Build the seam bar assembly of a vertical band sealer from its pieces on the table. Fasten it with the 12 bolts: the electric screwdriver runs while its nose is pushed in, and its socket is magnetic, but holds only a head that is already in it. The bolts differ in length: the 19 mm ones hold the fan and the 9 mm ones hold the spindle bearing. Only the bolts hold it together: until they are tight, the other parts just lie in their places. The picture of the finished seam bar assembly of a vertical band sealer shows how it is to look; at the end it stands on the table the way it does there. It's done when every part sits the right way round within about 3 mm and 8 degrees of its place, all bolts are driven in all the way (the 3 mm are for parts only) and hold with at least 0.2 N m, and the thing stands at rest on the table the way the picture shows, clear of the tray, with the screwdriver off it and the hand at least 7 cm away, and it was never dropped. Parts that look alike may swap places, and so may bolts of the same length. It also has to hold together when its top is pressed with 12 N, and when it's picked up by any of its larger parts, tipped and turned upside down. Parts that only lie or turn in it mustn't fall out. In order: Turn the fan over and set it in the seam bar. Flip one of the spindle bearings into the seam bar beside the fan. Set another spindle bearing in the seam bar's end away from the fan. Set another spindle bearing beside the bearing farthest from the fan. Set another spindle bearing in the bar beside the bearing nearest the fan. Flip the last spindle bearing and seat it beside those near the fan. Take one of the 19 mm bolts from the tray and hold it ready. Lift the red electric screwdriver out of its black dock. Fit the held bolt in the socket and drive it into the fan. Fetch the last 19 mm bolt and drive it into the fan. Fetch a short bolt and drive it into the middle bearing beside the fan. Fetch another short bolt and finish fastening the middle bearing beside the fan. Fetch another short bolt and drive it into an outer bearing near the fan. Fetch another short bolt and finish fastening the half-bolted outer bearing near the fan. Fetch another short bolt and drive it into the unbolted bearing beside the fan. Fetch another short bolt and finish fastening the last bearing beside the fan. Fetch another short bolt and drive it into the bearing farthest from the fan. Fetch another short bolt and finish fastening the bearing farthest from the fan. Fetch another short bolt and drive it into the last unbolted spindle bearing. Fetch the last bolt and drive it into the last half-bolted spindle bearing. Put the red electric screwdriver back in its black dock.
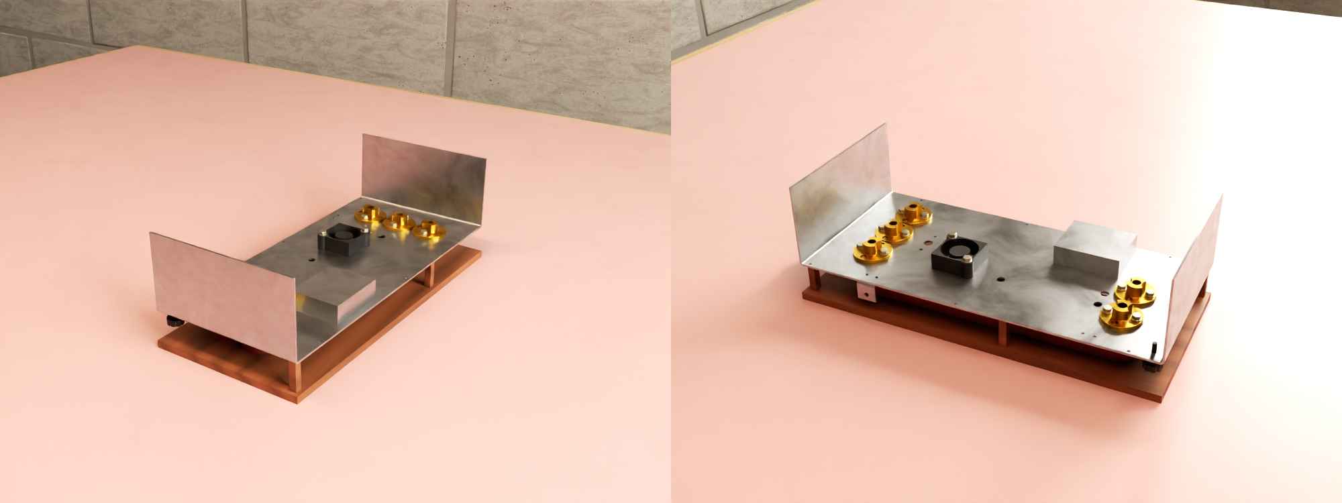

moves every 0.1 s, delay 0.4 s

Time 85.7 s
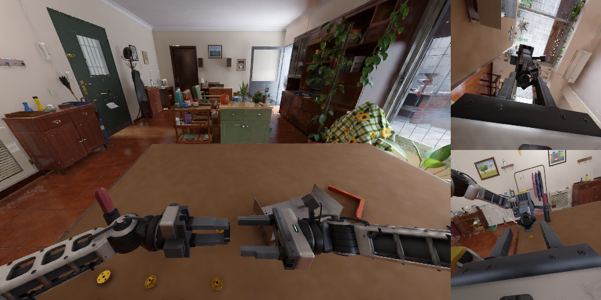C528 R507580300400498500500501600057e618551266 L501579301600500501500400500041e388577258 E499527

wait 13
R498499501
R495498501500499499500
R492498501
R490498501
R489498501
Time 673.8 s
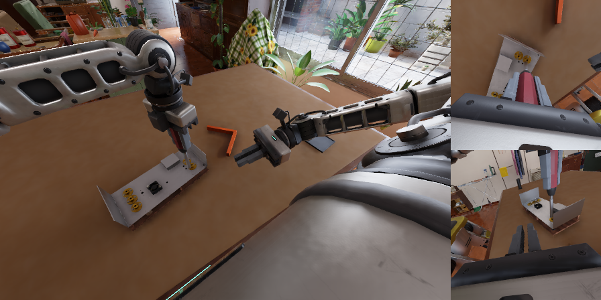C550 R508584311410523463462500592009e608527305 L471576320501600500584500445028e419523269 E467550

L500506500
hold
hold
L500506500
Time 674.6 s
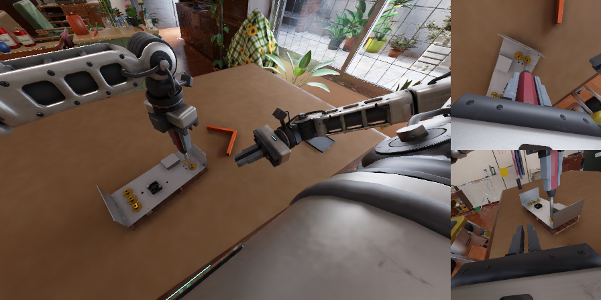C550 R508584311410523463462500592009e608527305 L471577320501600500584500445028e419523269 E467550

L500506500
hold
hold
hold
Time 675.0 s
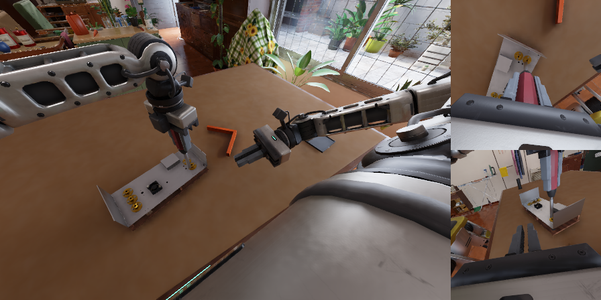C550 R508584311410523463462500592009e608527305 L471577320500600500584500445028e419523269 E467550

hold
hold
hold
hold
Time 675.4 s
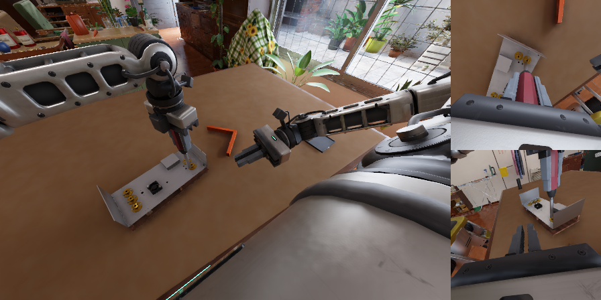C550 R508584311410523463462500592009e608527305 L471577320500600500584500445028e419523270 E467550

L500506500
hold
hold
hold
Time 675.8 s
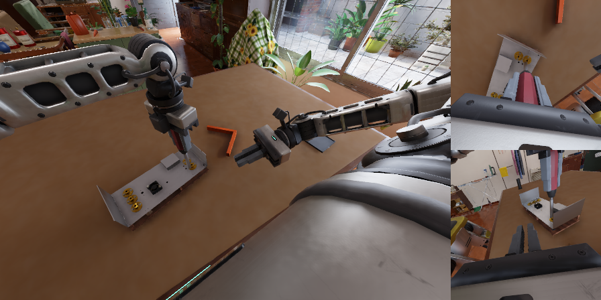C550 R508584311410523463462500592009e608527305 L471577320500600500584500445028e419523270 E467550

hold
hold
hold
hold
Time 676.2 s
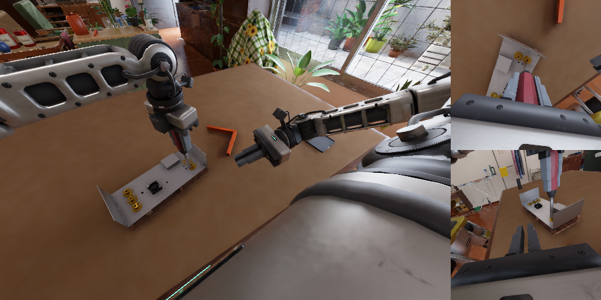C550 R508584311410523463462500592009e608527305 L471578320500600500584500445028e419523270 E467550

L500506500
hold
hold
hold
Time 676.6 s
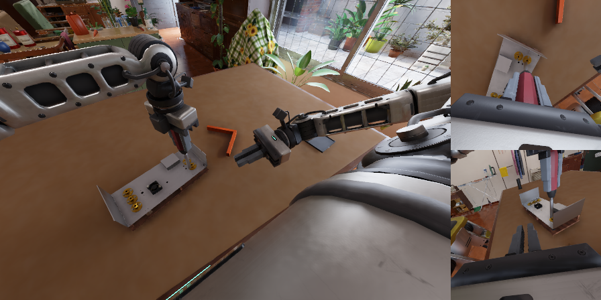C550 R508584311410523463462500592009e608527305 L471578320500600500584500445028e419523270 E467550

hold
hold
L500506500
hold
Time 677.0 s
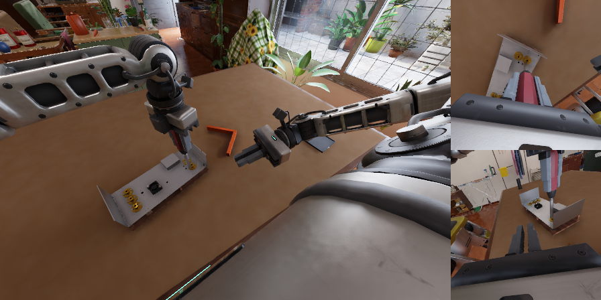C550 R508584311410523463462500592009e608527305 L471578320500600500584500445028e419523270 E467550

L500507500
hold
hold
hold
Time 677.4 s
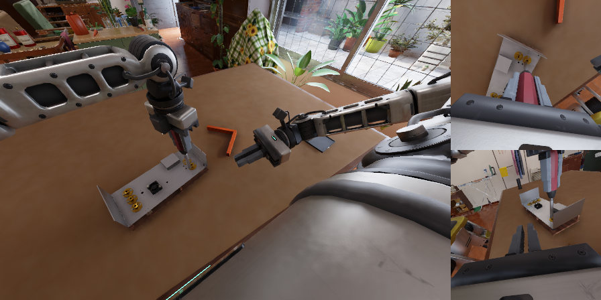C550 R508584311410523463462500592009e608527305 L471578320500600500584500446028e419523270 E467550

hold
hold
hold
hold
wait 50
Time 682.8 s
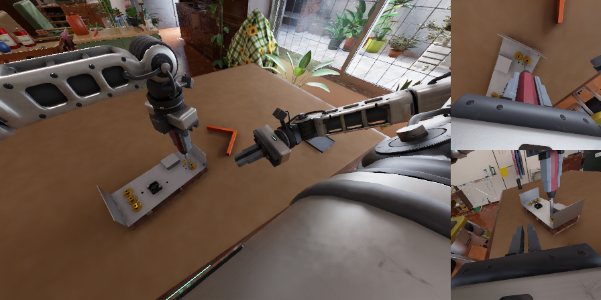C550 R508584311410523463462500592009e608527305 L471578320500600500584500445028e419523270 E467550

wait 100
L499505500
L499499500
L500493500
L500488500
L499479499
L498470498
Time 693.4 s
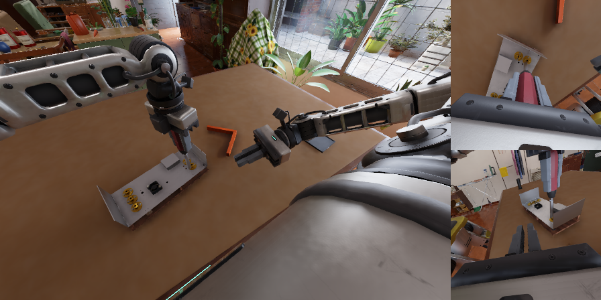C550 R508584311410523463462500592009e608527305 L471578320500600500584500445028e419523270 E467550

L494465496
L487463492
L478467485
L469475479
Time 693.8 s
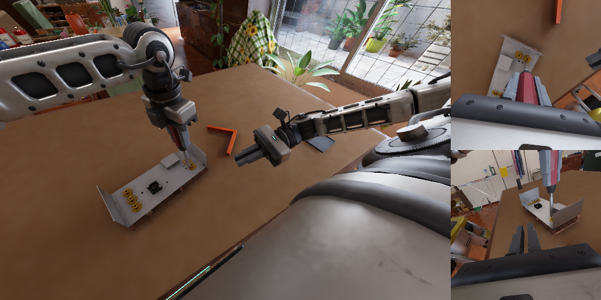C550 R510587308410523463462500592009e610530302 L473576317501600500584500445028e421524266 E467550

L462483475
L458490472
L456496470
L455499470
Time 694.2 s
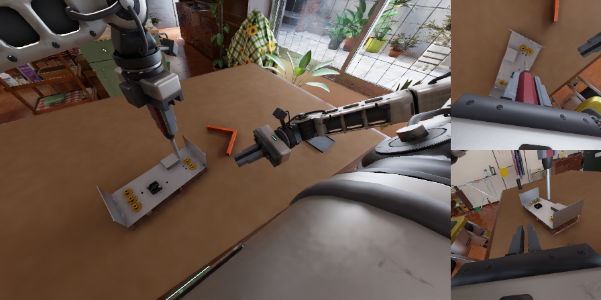C550 R508584311410523463462500592009e608526304 L467559317501600501584500445028e414513265 E467550

L455500470
L455500470
L456500470
L456500470
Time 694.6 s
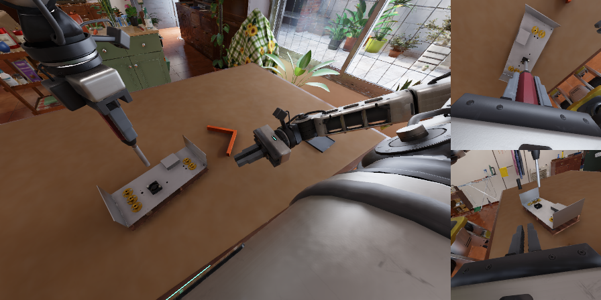C550 R508584311410523463462500592009e608527304 L448553304501600501584500445028e399512252 E467550

L456499470
L455499470
L455500470
L456500470
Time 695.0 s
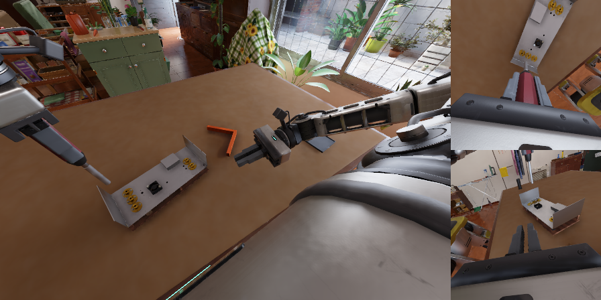C550 R508584311410523463462500592009e608527304 L428553291501600501584500445028e386515235 E467550

L456499470
L456499470500500501500
L456499471
L456499471
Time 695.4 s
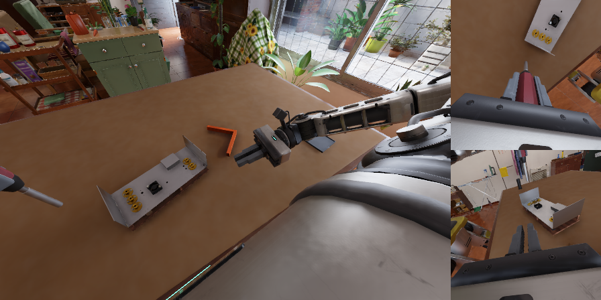C550 R508584311410523463462500592009e608527304 L409553278501600501584500445028e379519215 E467550

L455500470
L455500470
L456499470
L456499470
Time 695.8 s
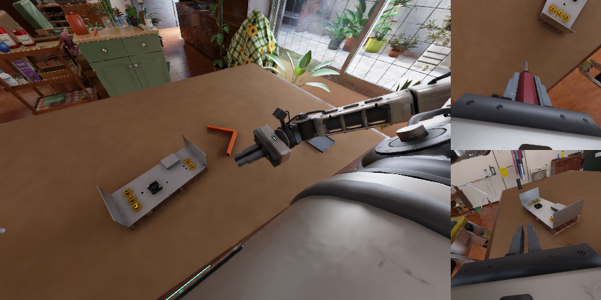C550 R508584311410523463462500592009e608527304 L389553266500600501584500445028e378522198 E467550

L456499471
L456499471
L456499471
L455499470
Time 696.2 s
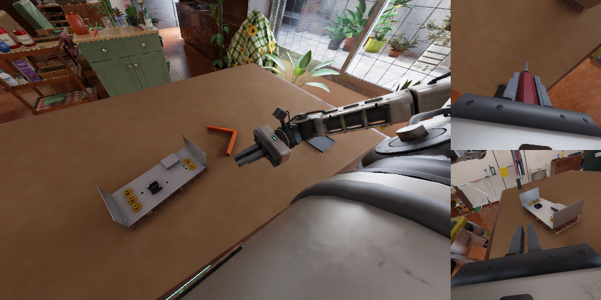C550 R508584311410523463462500592009e608527304 L370553253501600501584500445028e380524186 E467550

L455500470
L456501471
L458501473
L464502477
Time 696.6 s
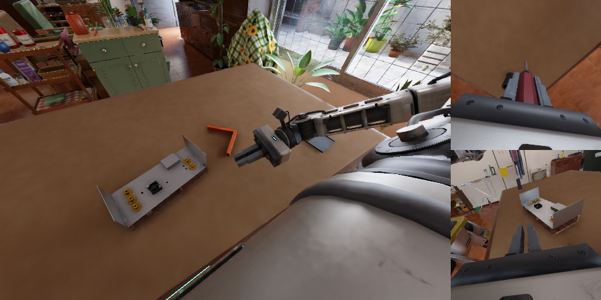C550 R508584311410523463462500592009e608527304 L351553240501600501584500445028e382525180 E467550

L472503482
L481504488
L489503494
L495501499
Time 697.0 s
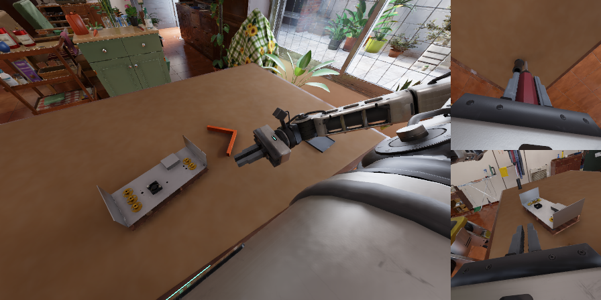C550 R508584311410523463462500592009e608527304 L332554227501600501584500445028e381524181 E467550

hold
hold
hold
Le499509504
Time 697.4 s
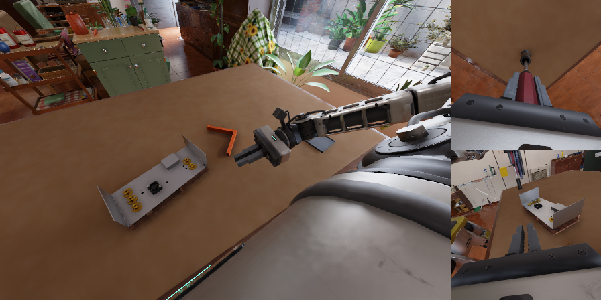C550 R508584311410523463462500592009e608527304 L323556221500600501584500445028e380524184 E467550

hold
hold
hold
hold
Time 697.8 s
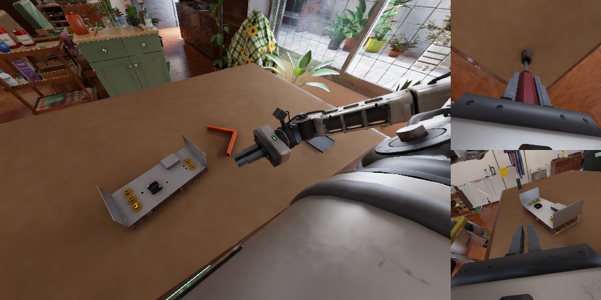C550 R508584311410523463462500592009e608527304 L322556221500600501584500445028e380524185 E467550

hold
hold
hold
hold
hold
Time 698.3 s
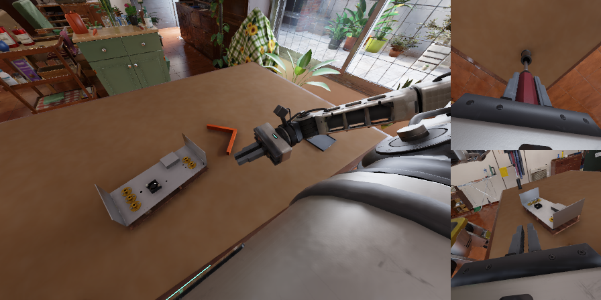C550 R510585308410523463462500592009e610529301 L324557218500600501584500445028e382528183 E467550

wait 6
L500500500
L501502501
L501506501
L502512501
L502519501
L501526501
L500531501
L500534500
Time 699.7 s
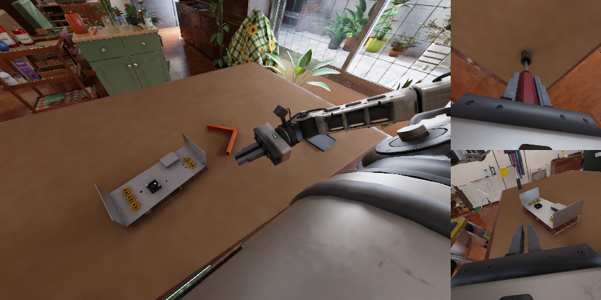C550 R510585308410523463462500592009e610529301 L325559219500600500584500445028e382528183 E467550

L501532499
L501527500
L500521500
L500515500
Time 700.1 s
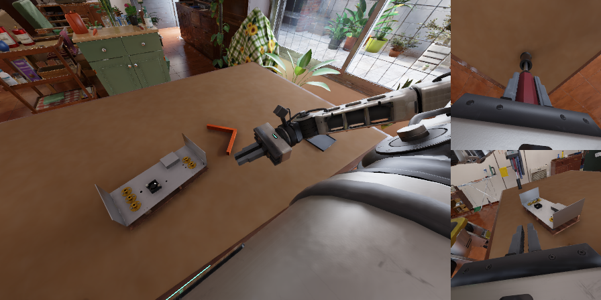C550 R510585308410523463462500592009e610529301 L325568219500600500584500445028e383531179 E467550

L500509500
L500504500
L500502500
hold
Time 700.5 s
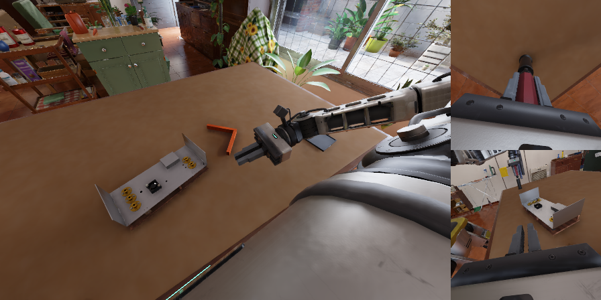C550 R510585308410523463462500592009e610529301 L325582219500600500584500445028e384534177 E467550

L501500501500500500518
L501500501
L500500500
hold
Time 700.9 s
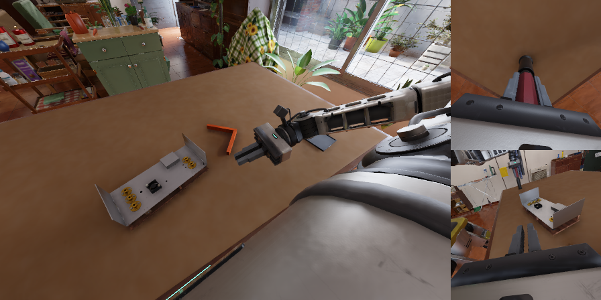C550 R510585308410523463462500592009e610529301 L325585219500600501584500445028e384534177 E467550

hold
hold
hold
hold
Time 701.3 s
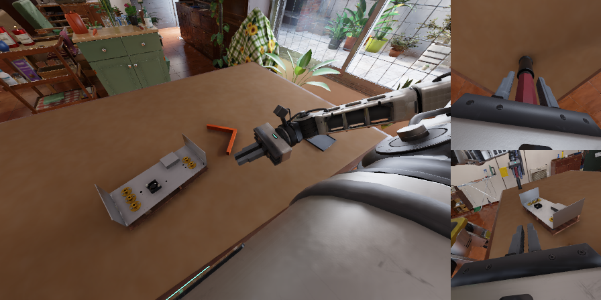C550 R510585308410523463462500592009e610529301 L325585219500600501584500445046e384534177 E467550

hold
Le500508501
hold
L500496500
L500491500
L500483500
L500476500
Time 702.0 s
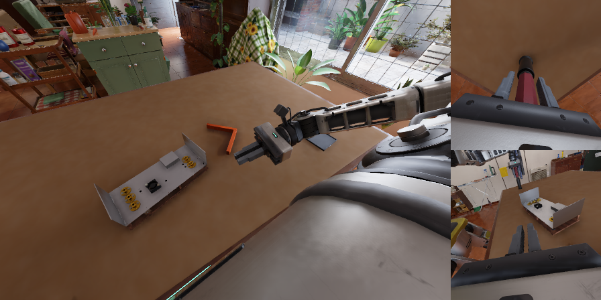C550 R507582309410523463462500592009e607526303 L322582221500600501584500445046e381532179 E467550

L500469500
L500465499
L500466500
L500471500
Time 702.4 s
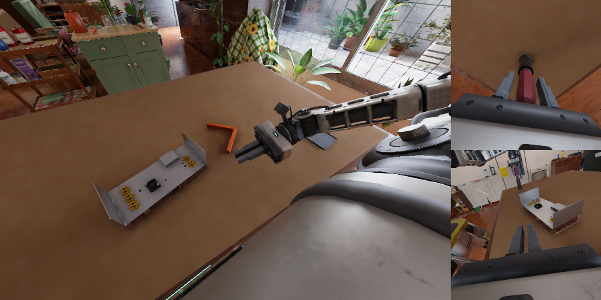C550 R507581309410523463462500592009e608525302 L322576221500600501584500445046e381531179 E467550

L500479500
L500486501
L500493500
hold
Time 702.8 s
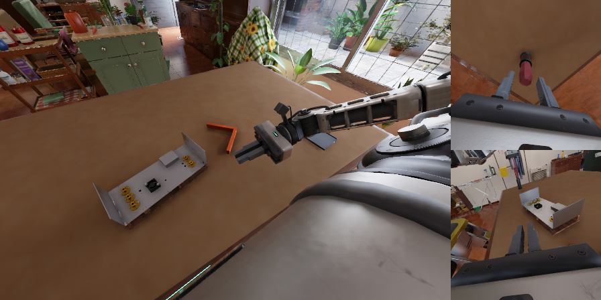C550 R507581309410523463462500592009e608525302 L322561220500600501584501445046e380529182 E467550

hold
hold
hold
hold
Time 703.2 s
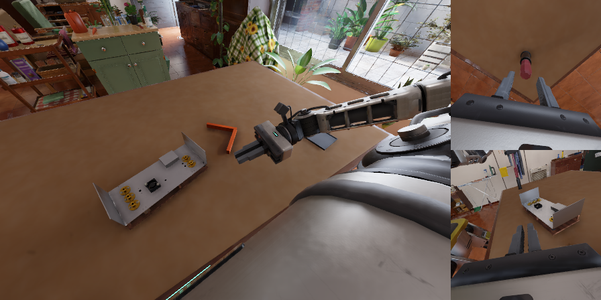C550 R507581309410523463462500592009e608525302 L322556220500600501584500445046e379527184 E467550

hold
hold
hold
hold
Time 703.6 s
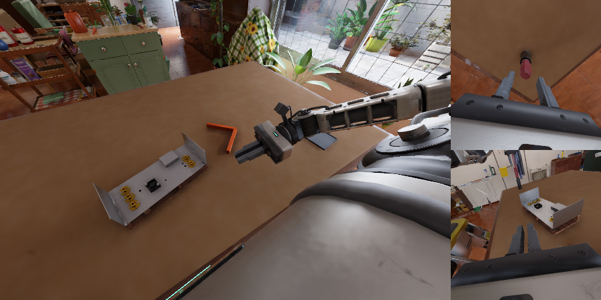C550 R507581309410523463462500592009e608525302 L322556220500600501584500445046e379527184 E467550

hold
hold
hold
hold
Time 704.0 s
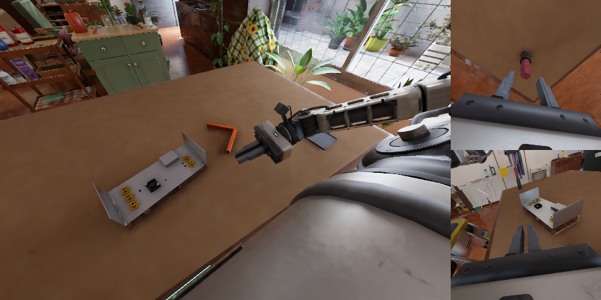C550 R507581309410523463462500592009e608525302 L322556220500600501584500445046e379527184 E467550

done
